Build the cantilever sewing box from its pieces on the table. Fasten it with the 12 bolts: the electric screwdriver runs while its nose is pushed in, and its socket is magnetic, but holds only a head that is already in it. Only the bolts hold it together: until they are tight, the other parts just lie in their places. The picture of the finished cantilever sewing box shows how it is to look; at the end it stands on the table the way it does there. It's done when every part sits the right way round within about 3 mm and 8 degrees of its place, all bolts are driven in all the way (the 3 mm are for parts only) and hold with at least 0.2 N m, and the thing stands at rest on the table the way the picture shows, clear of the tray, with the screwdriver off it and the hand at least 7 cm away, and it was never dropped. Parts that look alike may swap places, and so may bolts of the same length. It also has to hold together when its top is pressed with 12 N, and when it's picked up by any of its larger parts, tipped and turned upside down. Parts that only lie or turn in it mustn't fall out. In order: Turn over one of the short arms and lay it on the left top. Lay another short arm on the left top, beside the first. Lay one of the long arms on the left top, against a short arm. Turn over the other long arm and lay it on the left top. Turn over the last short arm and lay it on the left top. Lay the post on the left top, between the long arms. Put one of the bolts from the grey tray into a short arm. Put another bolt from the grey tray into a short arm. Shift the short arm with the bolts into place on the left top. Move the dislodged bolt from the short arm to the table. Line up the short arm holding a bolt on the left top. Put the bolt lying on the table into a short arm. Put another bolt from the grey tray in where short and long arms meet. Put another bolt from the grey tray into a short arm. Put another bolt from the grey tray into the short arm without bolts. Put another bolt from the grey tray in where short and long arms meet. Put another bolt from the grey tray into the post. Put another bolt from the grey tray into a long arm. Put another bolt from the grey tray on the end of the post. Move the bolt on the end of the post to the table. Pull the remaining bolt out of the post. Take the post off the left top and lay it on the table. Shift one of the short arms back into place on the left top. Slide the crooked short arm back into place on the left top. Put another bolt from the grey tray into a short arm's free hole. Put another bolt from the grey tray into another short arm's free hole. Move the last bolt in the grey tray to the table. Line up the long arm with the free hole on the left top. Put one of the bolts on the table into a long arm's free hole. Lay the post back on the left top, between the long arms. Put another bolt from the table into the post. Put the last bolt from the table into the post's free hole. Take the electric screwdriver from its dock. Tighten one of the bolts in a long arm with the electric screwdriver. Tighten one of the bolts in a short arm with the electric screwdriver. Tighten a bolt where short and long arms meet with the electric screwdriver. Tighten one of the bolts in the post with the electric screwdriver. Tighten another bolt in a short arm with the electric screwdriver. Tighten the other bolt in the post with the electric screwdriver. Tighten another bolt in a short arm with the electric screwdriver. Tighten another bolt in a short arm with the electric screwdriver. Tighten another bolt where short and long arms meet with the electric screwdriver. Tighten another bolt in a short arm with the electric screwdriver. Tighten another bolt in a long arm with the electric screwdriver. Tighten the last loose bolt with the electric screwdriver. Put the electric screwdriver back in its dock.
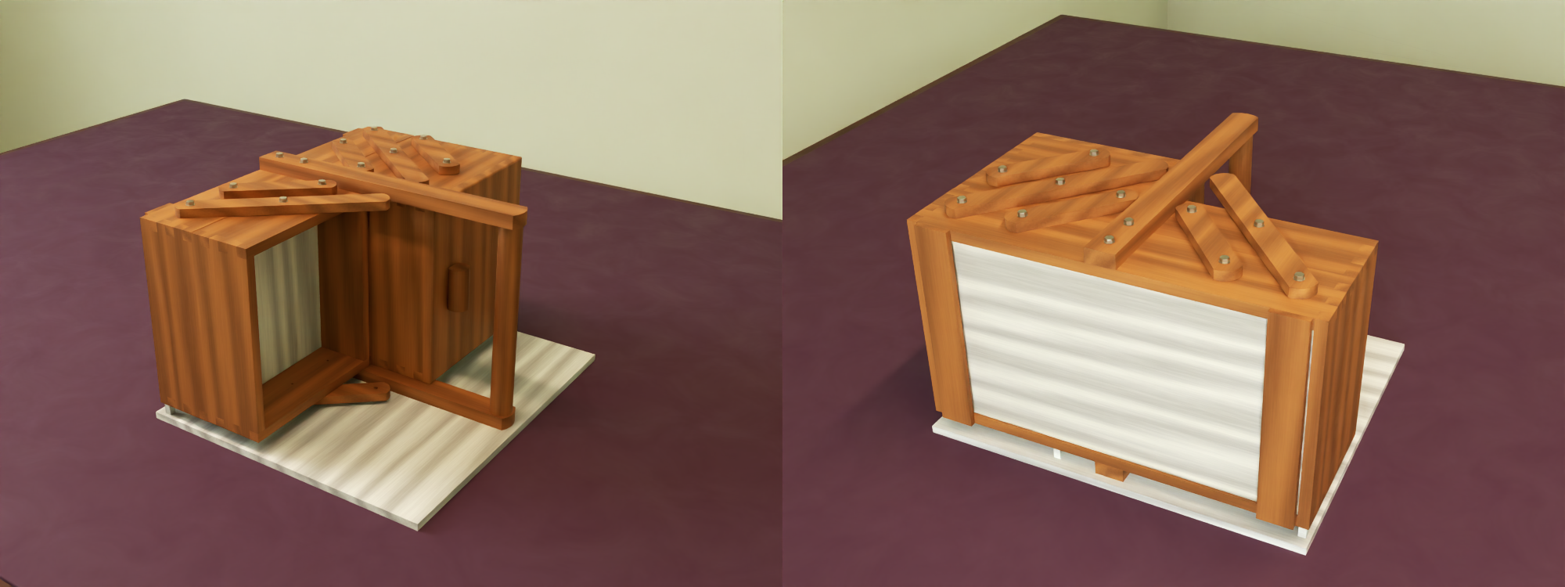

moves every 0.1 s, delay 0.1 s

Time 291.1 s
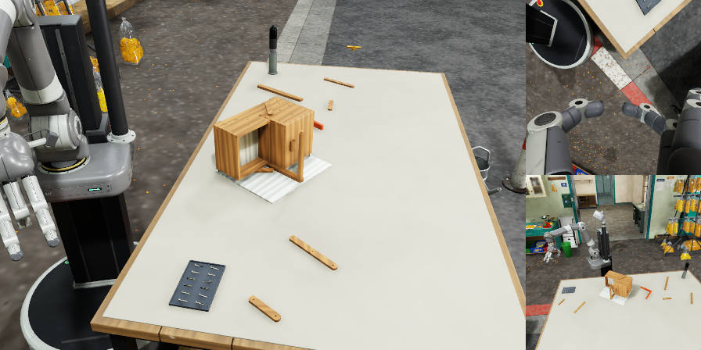C533 R386640428500600500557500418027t500473658i530622659m500524660r470622659e359564523

R513501503500497500500 B500500526
R516500505500496500500 B499500533
R516499506500496500500 B499500541
R515500506500497500500 B500500548
R515501506500497500500 B500500554
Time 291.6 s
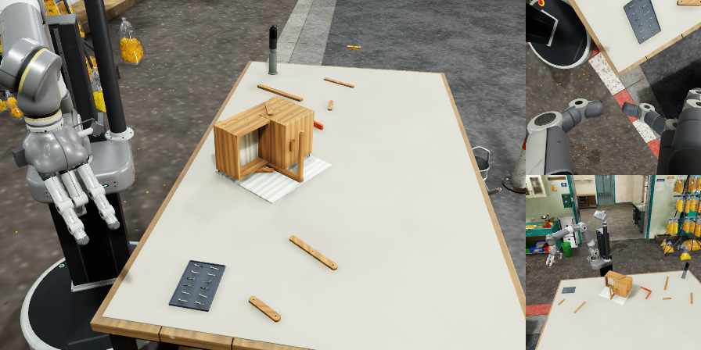C533 R410640436501600500571500430027t500473658i530622659m500524660r470622659e364564525

R514500507500497500500 B500500561
R512499508500497500500 B500500567
R510499507500497500500 B500500570
R508500506 B500500574
R506500506500499500500 B500500577
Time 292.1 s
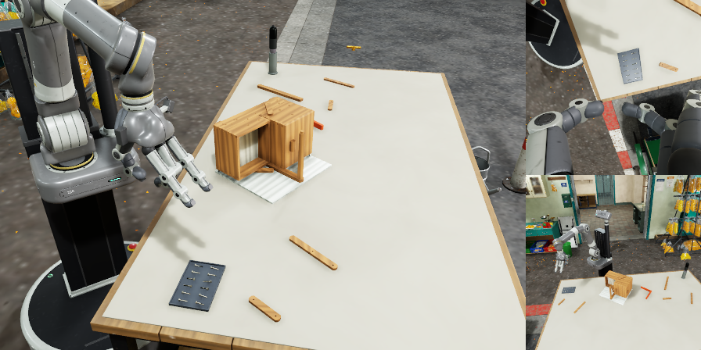C533 R446640460500600500589500455027t500473658i530622659m500524660r470622659e375564529

R505500506500498500500 B500500579
R504499504 B500500580
R502499503 B500500580
B500500579
R499500499 B500500577
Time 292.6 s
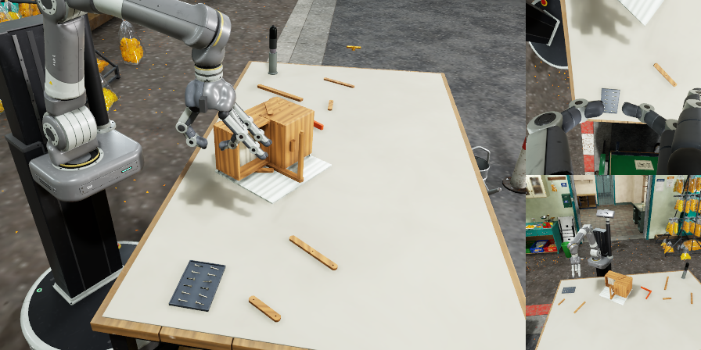C533 R475640496500600501599500486027t500473658i530622659m500524660r470622659e385564538

R498500497 B500500575
R498500496 B500500571
R498500494500501500500 B500500566
R497500492500502500500 B500500561
R497500490500503500500 B500500555
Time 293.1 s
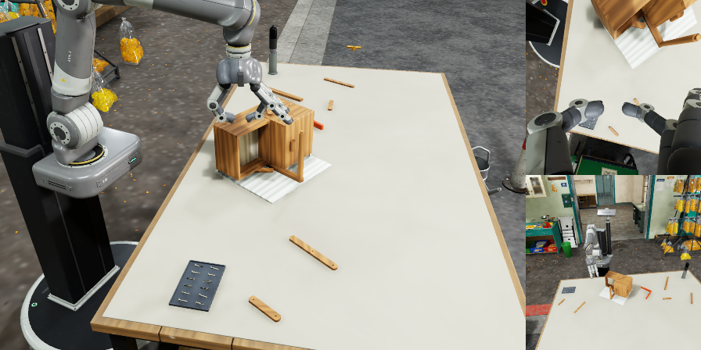C533 R488640530500600500599500513027t500473658i530622659m500524660r470622659e390564548

R497500488500503499500 B500500549
R498500487500502499500 B500500542
R497500486500503500500 B500500534
R498500484500503500500 B500500526
R498500483500503500500 B500500518
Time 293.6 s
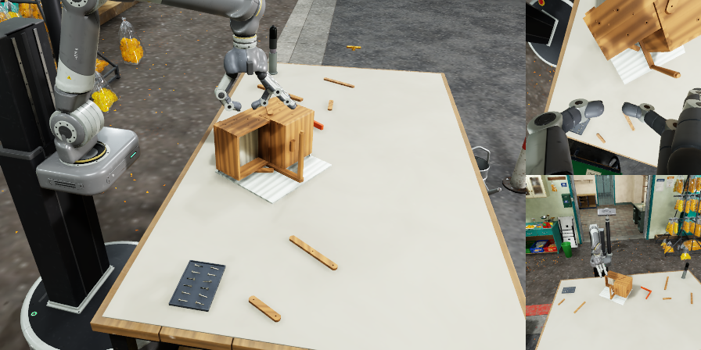C533 R491640546500600500597500524027t500473658i530622659m500524660r470622659e392564555

R497500483500504500500 B500500509
R497500483500504500500
R498500484500503500500
R499500489500502500500
R499500495
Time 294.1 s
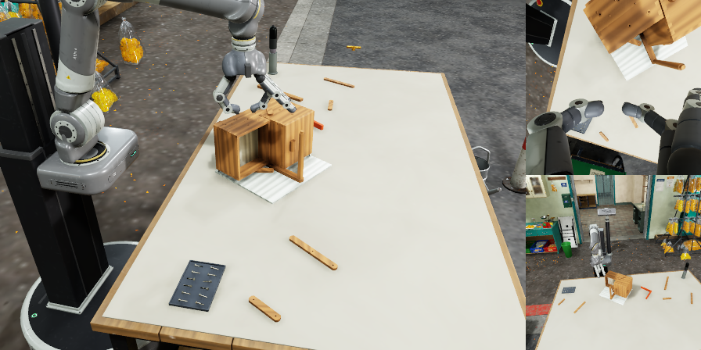C533 R490640541500600500598500520027t500473658i530622659m500524660r470622659e392564555

hold
hold
hold
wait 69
R500498500
R500496500
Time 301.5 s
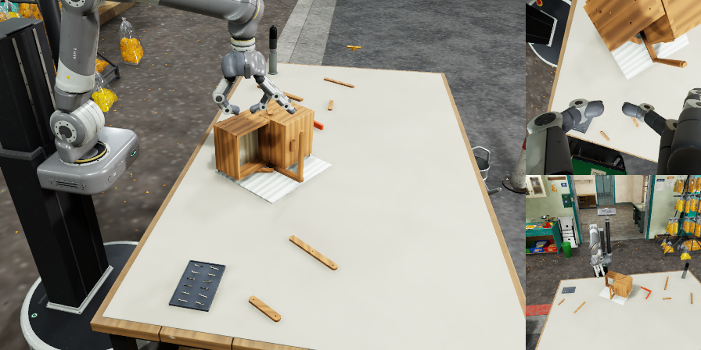C533 R490640540500600500598500519027t500473658i530622659m500524660r470622659e391564555

R501494498
R501492496
R501495491500498500500
R501501483500497499500
R503510474500496499500
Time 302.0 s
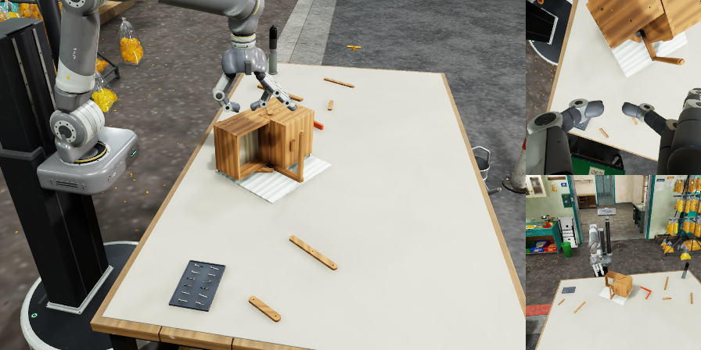C533 R490637537501600500598499522027t500473658i530622659m500524660r470622659e392564554

R504517466501495499500
R504522462501494499500
R504523461500494499500
R505524460500494499500
R507525459500493498500
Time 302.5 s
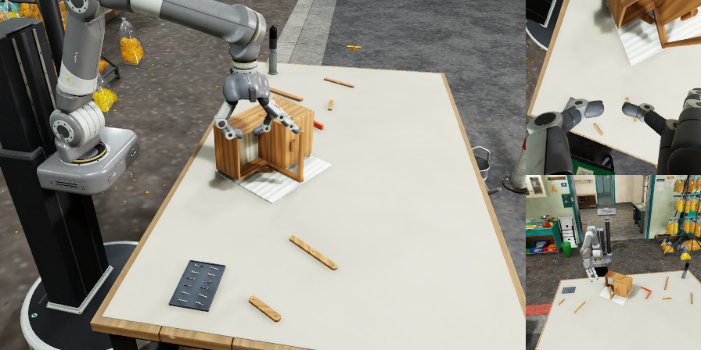C533 R492648517502600501595498532027t500473658i530622659m500524660r470622659e397566549

R506526459500493498500
R505525460500493498500
R505525460500494498500
R504526459500494498500
R503526458500493498500
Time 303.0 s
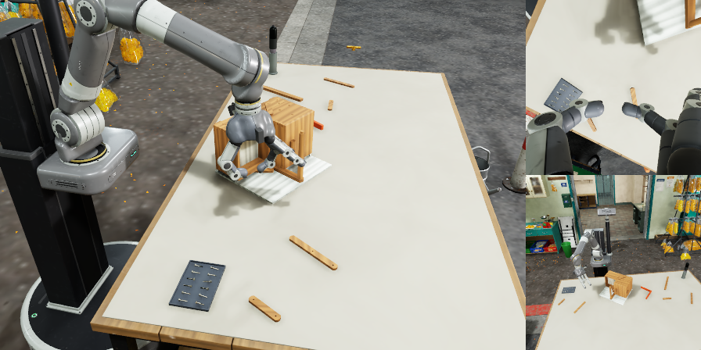C533 R495662495504600503590495544027t500473658i530622659m500524660r470622659e406572539

R502525458500493499500
R503525459500494499500
R505526460500494498500
R506527460500493498500
R507526460500493498500
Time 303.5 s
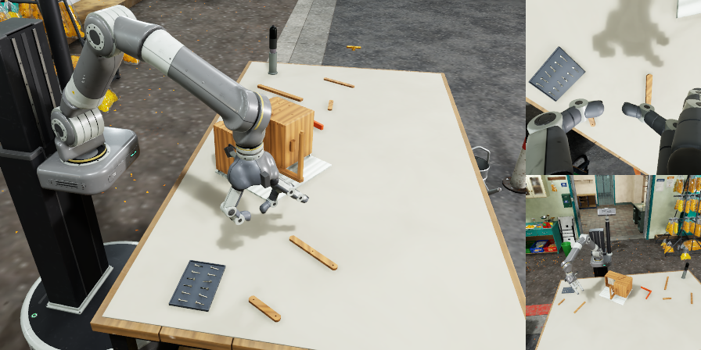C533 R497677472506600505583493556027t500473658i530622659m500524660r470622659e414581525

R508526460501494498500
R507525461501494499500
R505525460500494499500
R504524460500494498500
R503522461500494498500
